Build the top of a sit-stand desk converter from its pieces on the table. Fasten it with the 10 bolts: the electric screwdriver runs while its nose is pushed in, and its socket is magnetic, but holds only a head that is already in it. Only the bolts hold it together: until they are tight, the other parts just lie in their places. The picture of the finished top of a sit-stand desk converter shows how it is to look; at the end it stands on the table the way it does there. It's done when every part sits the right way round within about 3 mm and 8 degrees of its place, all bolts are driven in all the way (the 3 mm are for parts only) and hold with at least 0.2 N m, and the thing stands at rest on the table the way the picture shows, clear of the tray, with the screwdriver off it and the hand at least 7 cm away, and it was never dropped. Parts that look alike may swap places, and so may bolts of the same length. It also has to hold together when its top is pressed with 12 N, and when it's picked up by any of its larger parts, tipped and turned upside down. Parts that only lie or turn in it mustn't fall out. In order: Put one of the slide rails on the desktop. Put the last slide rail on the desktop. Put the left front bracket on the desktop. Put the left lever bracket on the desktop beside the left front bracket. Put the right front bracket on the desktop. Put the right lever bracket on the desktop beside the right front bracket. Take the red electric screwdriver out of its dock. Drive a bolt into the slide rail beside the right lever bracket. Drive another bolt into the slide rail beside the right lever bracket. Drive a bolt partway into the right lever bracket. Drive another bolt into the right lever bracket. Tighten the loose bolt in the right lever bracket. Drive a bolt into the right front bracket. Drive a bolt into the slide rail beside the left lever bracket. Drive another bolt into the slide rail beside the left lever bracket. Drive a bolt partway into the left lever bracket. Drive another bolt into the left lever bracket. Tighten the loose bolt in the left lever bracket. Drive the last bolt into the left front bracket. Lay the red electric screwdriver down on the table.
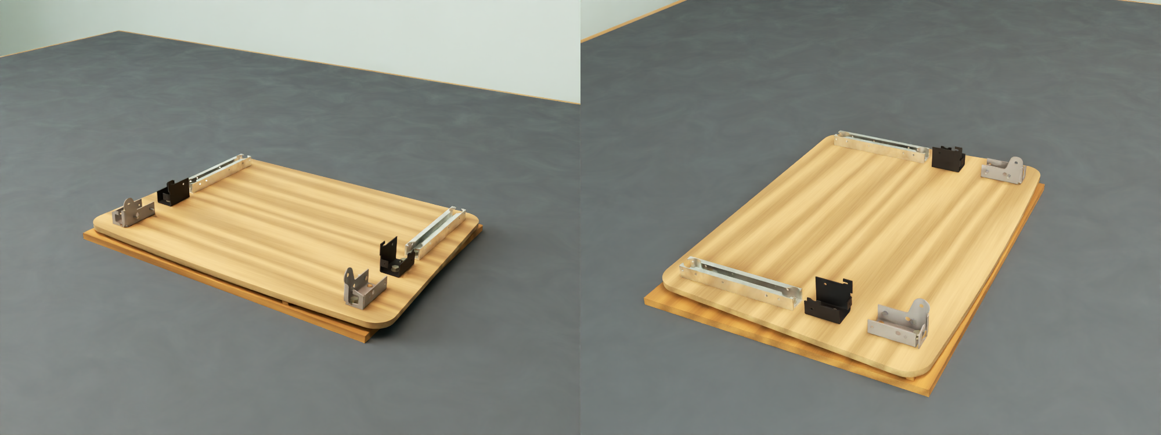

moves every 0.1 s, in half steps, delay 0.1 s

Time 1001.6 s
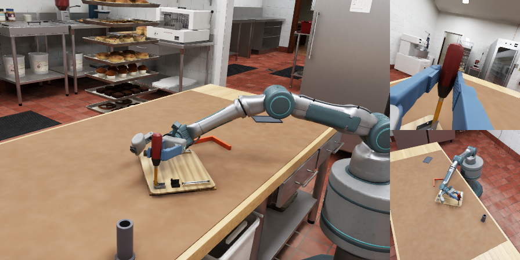C521 R471617497466486407406500535030e580585556

R503504499
hold
hold
hold
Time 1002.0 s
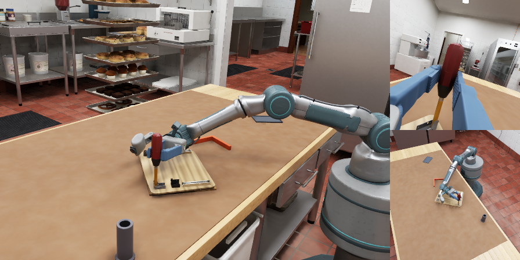C521 R471617497466486407406500534030e580585556

hold
hold
hold
hold
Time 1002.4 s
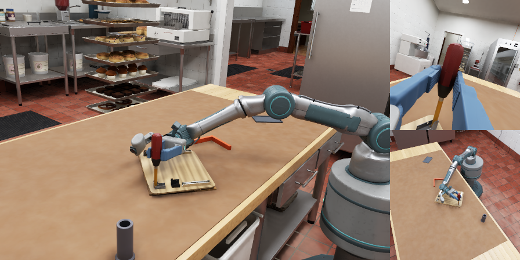C521 R471617497466486407406500535030e580585556

hold
hold
R504504500
hold
hold
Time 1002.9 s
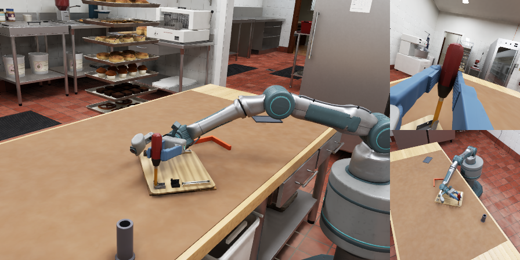C521 R471617497466486407406500535030e580585556

hold
hold
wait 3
R503502499
R503498499
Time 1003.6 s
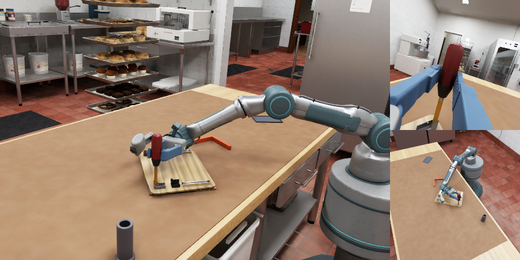C521 R471617497466486407406500535030e580585556

R504492497502500501500
R510490494505500507500
R517490491508500514500
R520490488509500517500
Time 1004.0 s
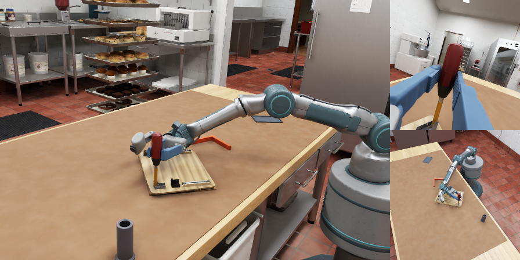C521 R472617496466487407406498535030e580584556

R518490487510500515500
R514490492506500510500
hold
R498492503496498495500
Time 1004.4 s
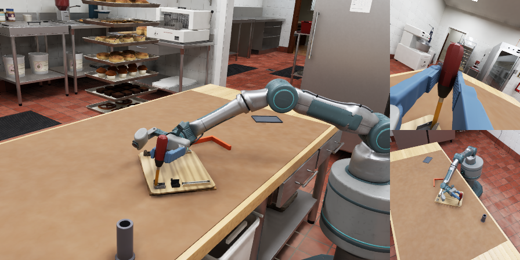C521 R475616494467490406407486534030e582579555

R491492509492498489500
R487492511489500487500
R489494512489502487500
R492496510491502491500
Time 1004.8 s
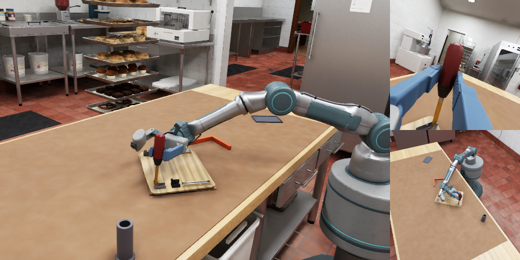C521 R473615496467488406406494534030e581582555

R495496504496500495500
R499494502
R502494501498500499500
hold
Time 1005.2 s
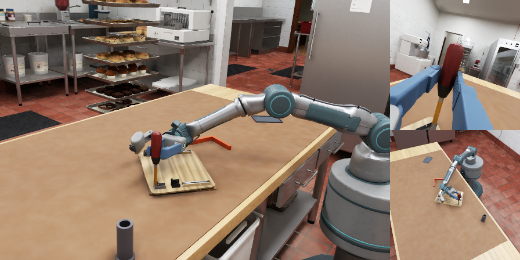C521 R471616497466486407406500534030e580584556

hold
hold
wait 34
R504482500
R504466500
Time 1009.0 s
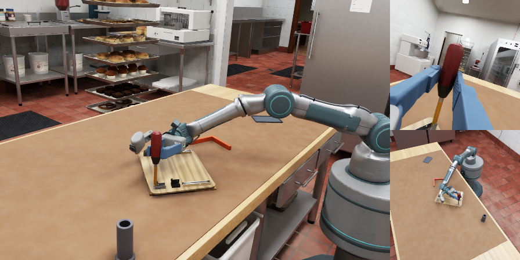C521 R471615497466486407406500534030e580584556

R511452504504500497500
R520450509509498491500
R543468522521494479500
R566496534535492467500
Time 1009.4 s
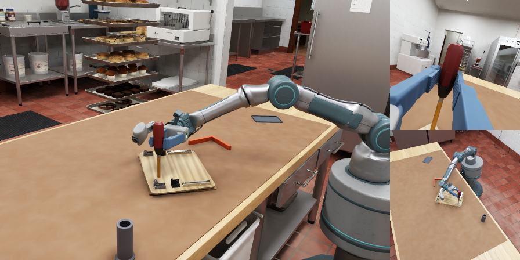C521 R474607498466492406406503534030e583576556

R581518543545492461500
R589528545548494458500
R591536546552496460500
R595538548555498462500
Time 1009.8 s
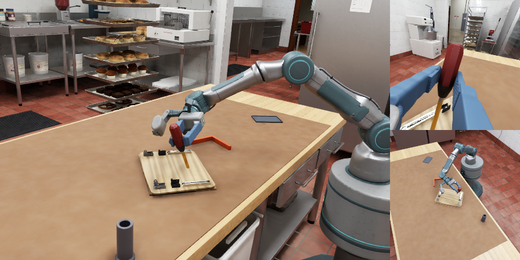C521 R490612507473530408408520534030e593554560

R595538551557500463500
R597536556557502468500
R595532555555504476500
R592530553554504482500
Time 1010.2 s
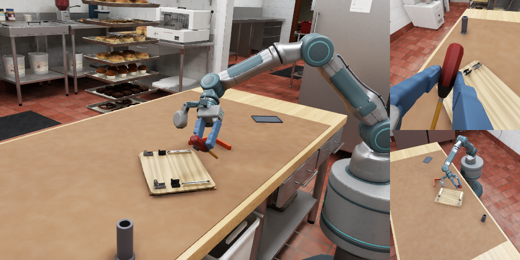C521 R510620518483568429414526545030e606538559

R592530553553504486500
R592530556552504488500
R593530559551504494500
R593532559550504500500
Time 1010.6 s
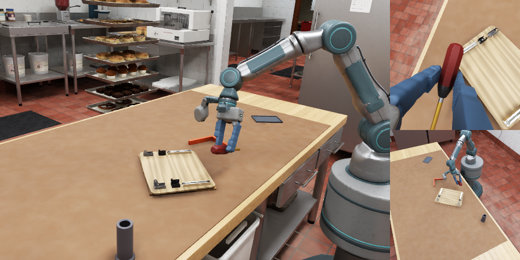C521 R532628531488592464418512557030e624523554

R590532552545502505500
R582530546540500506500
R565540536529500505500
R547550526519500504500
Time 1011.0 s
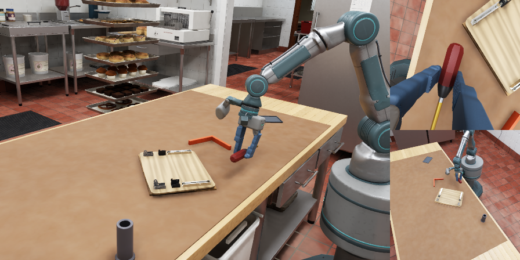C521 R547635540484598489419493558030e635517552

R526554515
R511546504503500499500
R504532500
R503520499
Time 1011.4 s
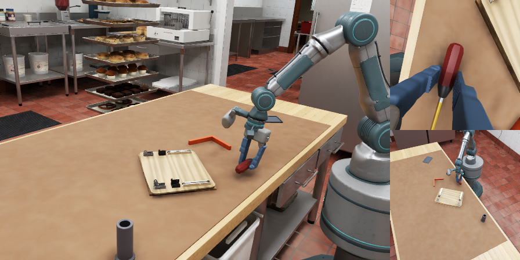C521 R552646543483598495419489558030e633518551

R503508499
hold
hold
R502496501
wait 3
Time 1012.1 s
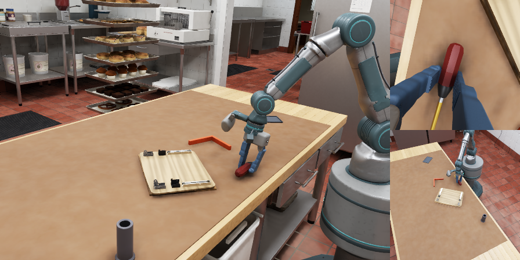C521 R551648543483598495419489558030e631519551

R502498501
R502502501
R502504501
R503504499
R503502499
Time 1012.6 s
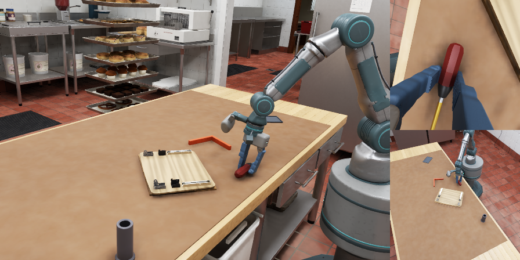C521 R551650543483598495419489558030e630519551

R503502499
R502496501
hold
hold
hold
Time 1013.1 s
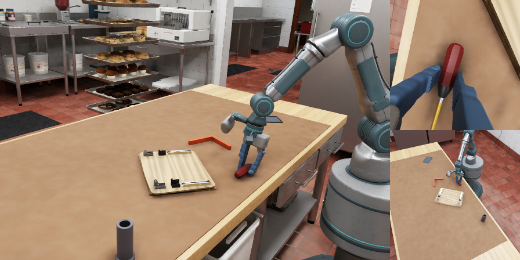C521 R551650543483598495419489558030e630519551

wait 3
R503496499500500500516
hold
hold
R503498502
hold
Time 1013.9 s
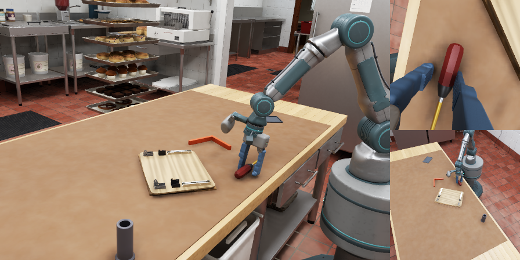C521 R551650542483598495419489558046e630519551

hold
hold
R503496499
R502494501
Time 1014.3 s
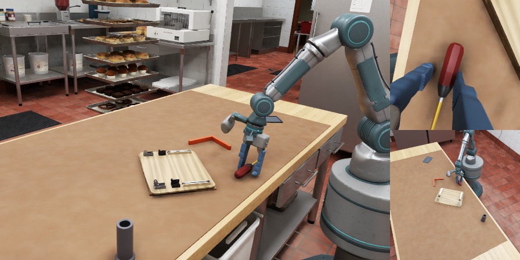C521 R551650543483598495419489558046e630519551

R500488500
R499478502
R502462501
R502442501502500501500
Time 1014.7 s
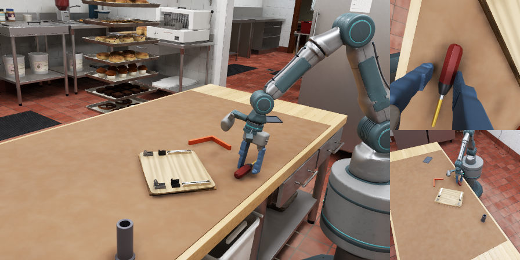C521 R551647543483598495419489558046e631519551

R502432501
R503430499
R503438499
R503448499
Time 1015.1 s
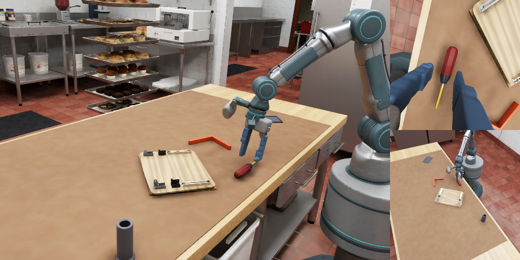C521 R551634543483598496419488558046e639515551

R503466499
hold
hold
R502498501
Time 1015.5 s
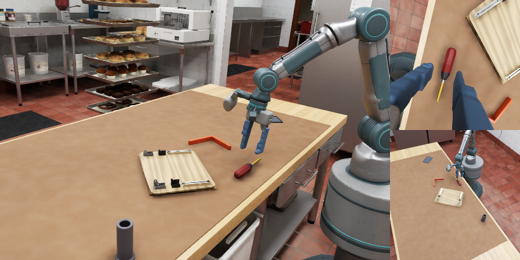C521 R551628543483598496419488558046e643513551

hold
hold
hold
hold
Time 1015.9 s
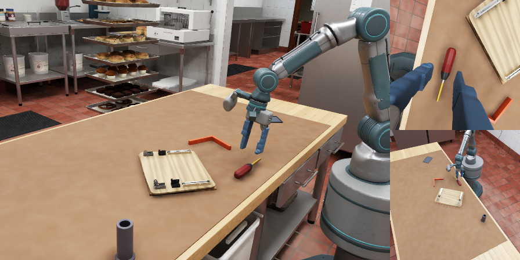C521 R551628543483598496419488558046e643513551

hold
hold
hold
hold
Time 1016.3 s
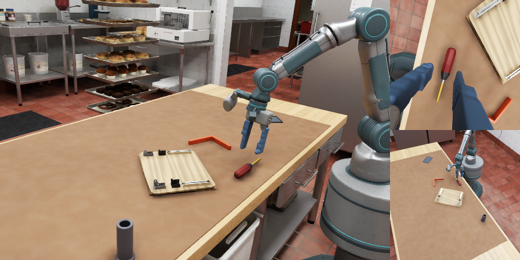C521 R551628543483598496419488558046e643513551

done
